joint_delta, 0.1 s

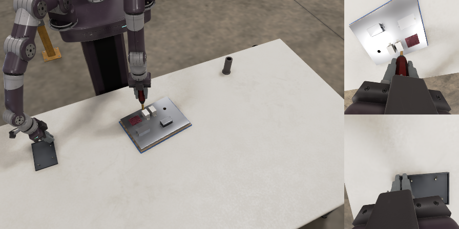R joints 42 67 47 33 19 49 -149, 392 -418 26, -2 34 -94, 100 4 -1, 7. L joints -24 54 5 105 -2 14 2, 424 27 153, 3 0 -100, -41 -91 -1, 30. Torso joints 818. Base. Camera 1300 -242 1193, -55 27 -79, 42 91 2

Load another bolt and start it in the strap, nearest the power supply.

R499516492492497500498501 L500504501498500498500470 B500500500
